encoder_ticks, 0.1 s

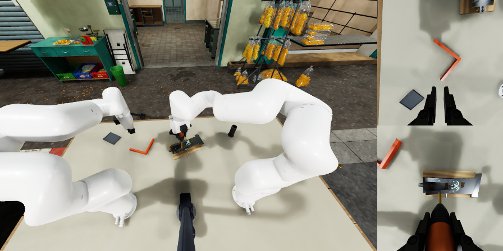R joints 1 -4 46 123 3 60 23, 363 5 213, 1 0 -100, 39 -92 1, 35. L joints -23 -18 25 139 9 58 -78, 433 310 199, 0 0 -100, -96 -28 0, 13. Camera -83 -6 805, 65 -5 -76, -8 -100 0
2057,2004,2576,3443,2079,2729,2312,35,1786,1840,2329,3627,2148,2712,1163,13

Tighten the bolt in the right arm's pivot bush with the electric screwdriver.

2057,2012,2576,3432,2074,2740,2315,20,1786,1840,2329,3627,2148,2712,1163,13
